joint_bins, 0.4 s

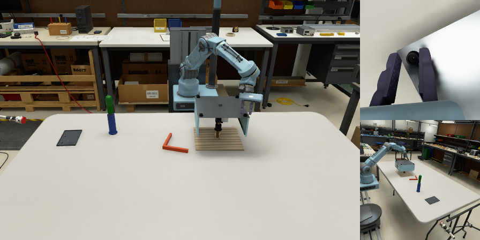R joints -13 46 18 64 -62 62 -134, 748 208 219, 54 -16 -83, -29 -96 0, 25. Torso joints 431. Base. Camera 1881 -140 811, -87 4 -49, 4 100 1

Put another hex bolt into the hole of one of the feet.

123 124 111 117 129 169 144 90 128 128 128 128
